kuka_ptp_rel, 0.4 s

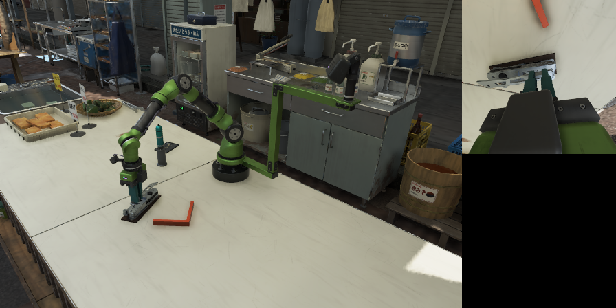R joints 25 40 35 89 -45 70 -119, 473 -6 82, 0 0 -100, 89 46 0, 14. Camera 954 982 785, -62 -64 -45, -72 69 1

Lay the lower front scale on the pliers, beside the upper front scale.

PTP_REL {A1 -0.08, A2 3.55, A3 -1.35, A4 -5.24, A5 -1.44, A6 1.77, A7 -3.93}
GRIP(9.1)
